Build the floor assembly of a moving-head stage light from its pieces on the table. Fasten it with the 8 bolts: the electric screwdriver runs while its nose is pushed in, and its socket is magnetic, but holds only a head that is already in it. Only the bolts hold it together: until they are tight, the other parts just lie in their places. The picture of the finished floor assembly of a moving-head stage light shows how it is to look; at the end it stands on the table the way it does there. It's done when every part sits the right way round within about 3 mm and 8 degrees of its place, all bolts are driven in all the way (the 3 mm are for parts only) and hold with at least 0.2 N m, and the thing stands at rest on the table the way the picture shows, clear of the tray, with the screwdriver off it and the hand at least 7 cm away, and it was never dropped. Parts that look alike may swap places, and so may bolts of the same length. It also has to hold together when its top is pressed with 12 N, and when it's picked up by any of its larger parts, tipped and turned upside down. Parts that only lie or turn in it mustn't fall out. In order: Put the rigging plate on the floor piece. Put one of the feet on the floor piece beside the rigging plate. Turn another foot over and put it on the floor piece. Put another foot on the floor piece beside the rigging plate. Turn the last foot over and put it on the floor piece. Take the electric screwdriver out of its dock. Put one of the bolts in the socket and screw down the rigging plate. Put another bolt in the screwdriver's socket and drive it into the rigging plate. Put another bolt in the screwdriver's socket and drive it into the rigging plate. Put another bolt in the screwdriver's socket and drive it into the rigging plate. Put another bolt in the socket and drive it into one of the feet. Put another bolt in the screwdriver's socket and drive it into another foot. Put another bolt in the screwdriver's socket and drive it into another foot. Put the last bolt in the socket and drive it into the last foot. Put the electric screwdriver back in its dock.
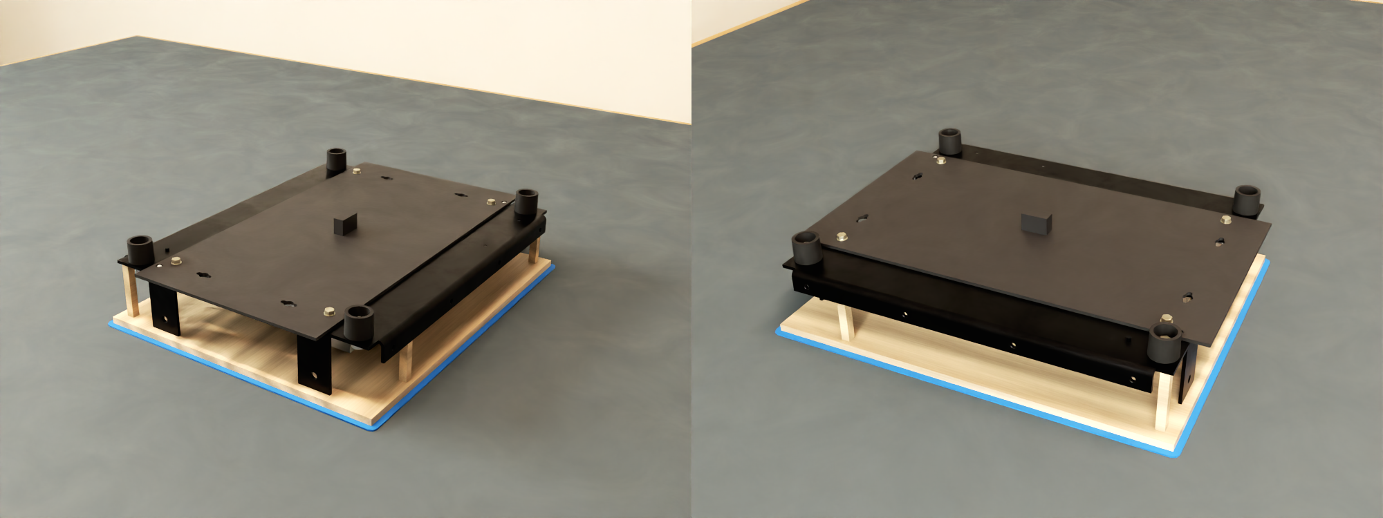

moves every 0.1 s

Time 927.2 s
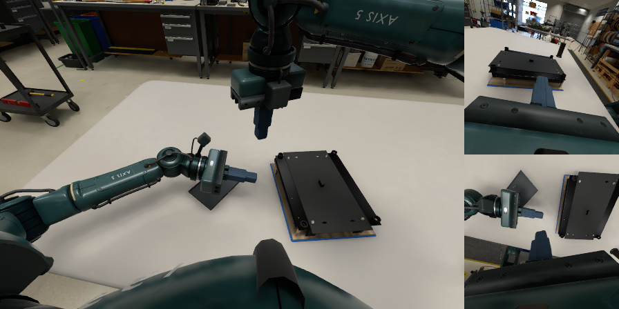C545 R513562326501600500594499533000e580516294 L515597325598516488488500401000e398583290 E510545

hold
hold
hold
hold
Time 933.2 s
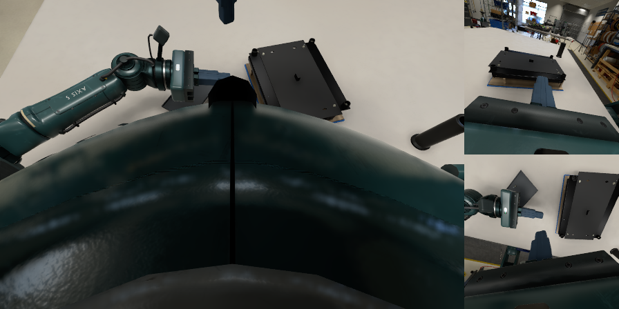C569 R497553329501600500587499550000e568507311 L498588329599516506506500400000e390574272 E500569

hold
hold
hold
hold
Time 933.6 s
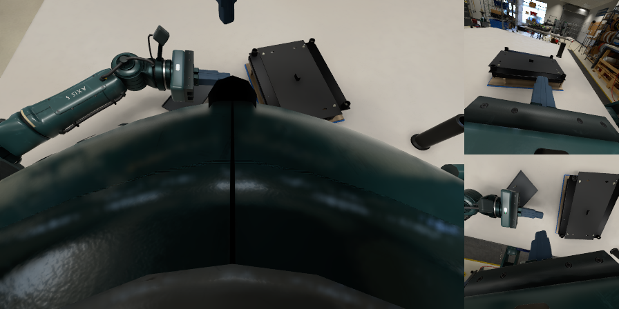C569 R497553329501600500587499550000e568507311 L498588329599516506506500400000e390574272 E500569

hold
hold
hold
E503491
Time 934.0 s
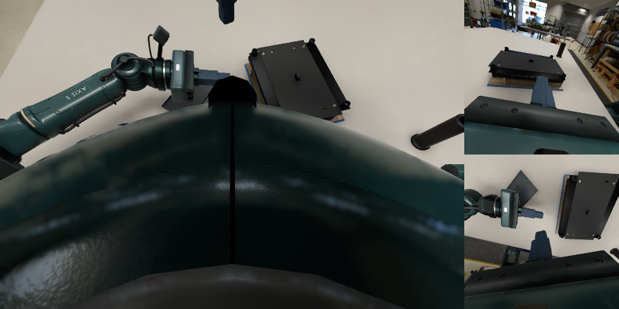C569 R497553329501600500587499550000e568507311 L498588329599516506506500400000e390574272 E500569

E513468
E525440
E534419
E534419
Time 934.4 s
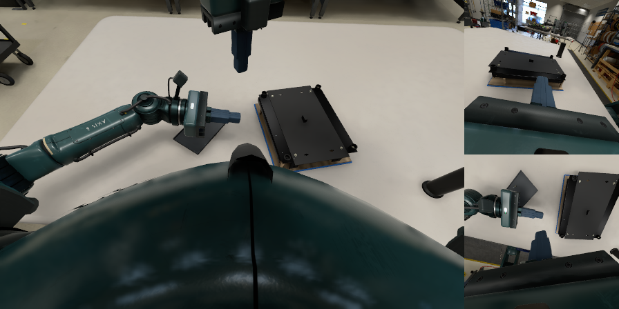C559 R504553334501600500590499543000e574507310 L506589334599516498498500400000e393575286 E505557

E525441
hold
hold
hold
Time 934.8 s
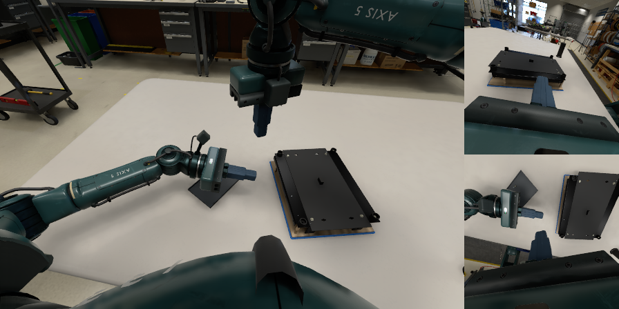C545 R513561326501600500594499533000e580515295 L514596325598516488488500401000e398583290 E510546

hold
hold
hold
hold
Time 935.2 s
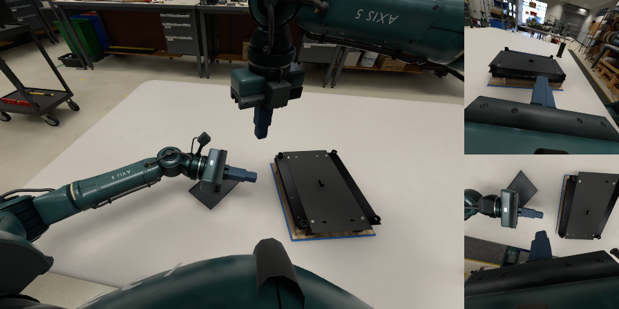C545 R513561326501600500594499533000e580515294 L515597325598516488488500401000e398583290 E510545

hold
hold
hold
hold
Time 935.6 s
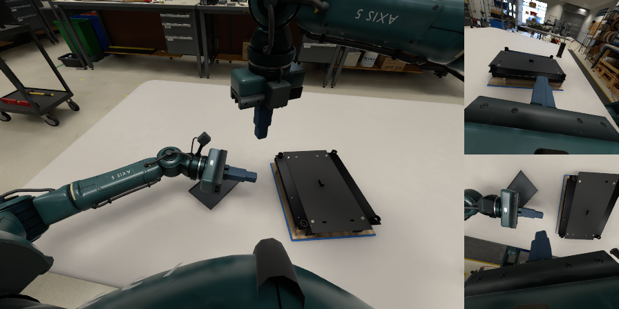C545 R513561326501600500594499533000e580515294 L515597325598516488488500401000e398583290 E510545

hold
R500502497500498500540
R500507490499494500540
R501513482497487501540
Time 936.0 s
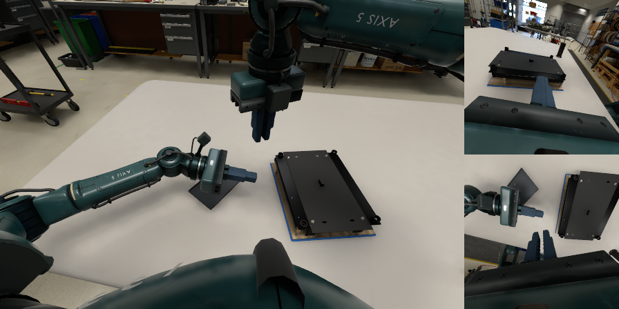C545 R513562324501600500593500537013e581516294 L515597325598516488488500401000e398583290 E510545

R503517475496479502540
R504519471495474502540
R504519471494472503539
R502517474494471504500
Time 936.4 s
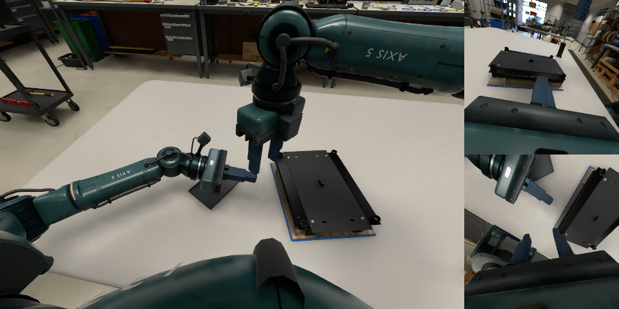C545 R514571312499600492573506568049e586523294 L515597325598516488488500401000e398583290 E510545

R502515475495471504500
R502514476495471505500
R502514477495471505500
R502514477495471506500
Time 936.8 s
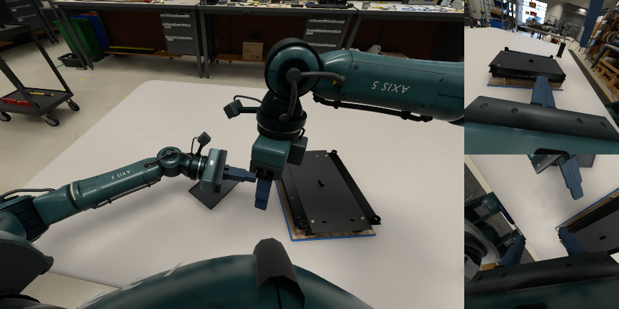C545 R515576303497599484540516590070e589530294 L515597325598516488488500401000e398583290 E510545

R503514477495472507500
R503514477495471507500
R503513477495471508500
R502513478495472509500
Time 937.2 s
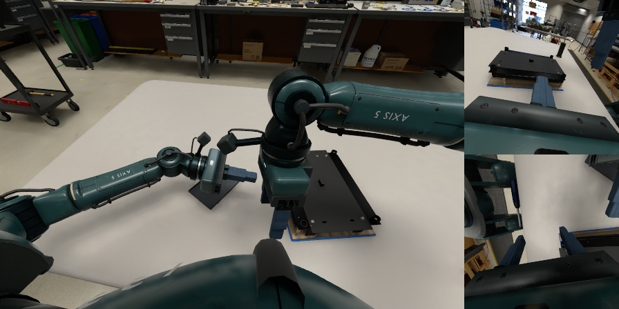C545 R516583291495597474490525596070e592538293 L515597325598516488488500401000e398583290 E510545

R501513479495472509500
R500512479496472510500
R500512478496472511500
R501513478496473511500e503515496
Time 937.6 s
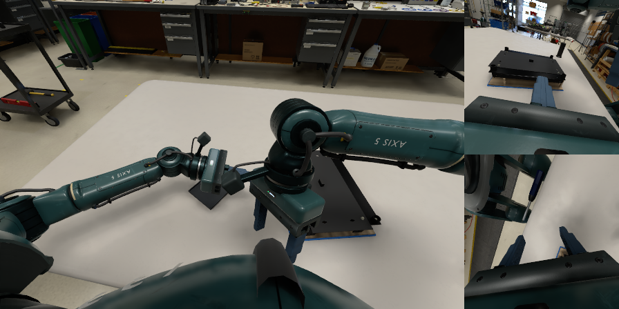C545 R516589281493594466447526581070e594547291 L515597325598516488488500401000e398583290 E510545

R501514477496473512500
R502514476496473512500
R502514475496473513500
R503514474497474513500
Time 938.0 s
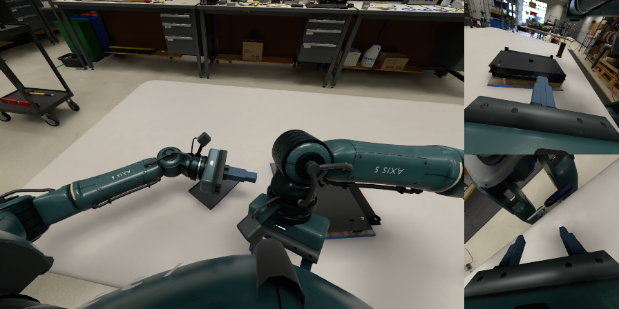C546 R516596270492590457415517550070e595555289 L515597325598516488488500401000e398583290 E510545

R503516472497475513500
R503515474497480512500
R503512480498486508500
R503507488499492505500
